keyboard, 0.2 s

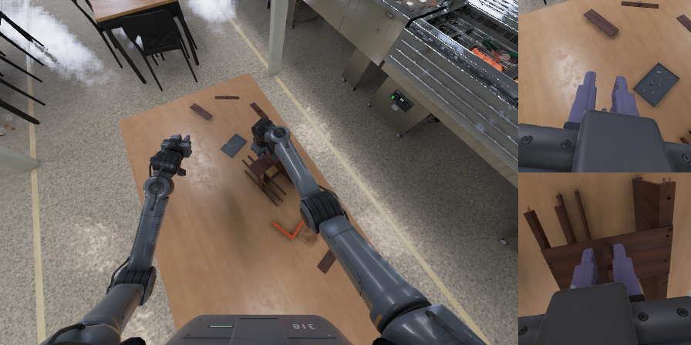R 15 748 399, 0 100 3, 75 -2 66, 22. L -316 619 404, -11 57 82, 99 17 1, 22. Base. Head 0 68. Camera 943, 0 93 38, 100 0 0

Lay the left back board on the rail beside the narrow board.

R> a6 r18 s3 i6 e1 l1
